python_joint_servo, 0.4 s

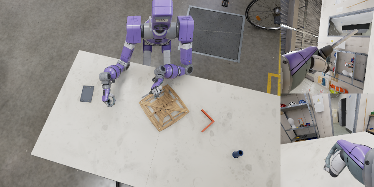R joints 52 17 27 107 34 -82 30, 582 -345 135, 41 55 -73, 83 -55 5, 0, tips 18 41 106, 19 54 107, 7 45 62, -10 44 56. L joints 63 10 -50 118 -45 -61 8, 584 -7 263, 90 34 -26, -42 62 -66, 0, tips 35 -64 102, 20 -38 66, 5 -37 66, -10 -35 60. Torso joints 356. Base. Camera 1170 -88 1689, -40 -4 -92, -1 100 -3
right.servo_j([0.902, 0.289, 0.473, 1.869, 0.599, -1.434, 0.523])
right.gripper.move(0.000)
right.move_thumb(0.018, 0.041, 0.106)
right.move_index(0.019, 0.054, 0.107)
right.move_middle(0.007, 0.045, 0.062)
right.move_ring(-0.010, 0.044, 0.056)
left.servo_j([1.095, 0.173, -0.879, 2.068, -0.779, -1.069, 0.145])
left.gripper.move(0.000)
left.move_thumb(0.035, -0.064, 0.102)
left.move_index(0.020, -0.038, 0.066)
left.move_middle(0.005, -0.037, 0.066)
left.move_ring(-0.010, -0.035, 0.060)
torso.move(0.356)
base.move(0.000, 0.000, 0.000)

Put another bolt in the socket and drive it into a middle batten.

right.servo_j([0.906, 0.288, 0.449, 1.787, 0.867, -1.484, 0.360])
right.move_thumb(0.019, 0.044, 0.104)
right.move_index(0.020, 0.051, 0.105)
right.move_ring(-0.010, 0.043, 0.057)
left.servo_j([1.096, 0.172, -0.878, 2.070, -0.773, -1.072, 0.142])
left.move_thumb(0.034, -0.064, 0.102)
left.move_index(0.021, -0.046, 0.057)
left.move_middle(0.005, -0.045, 0.061)
left.move_ring(-0.010, -0.042, 0.053)
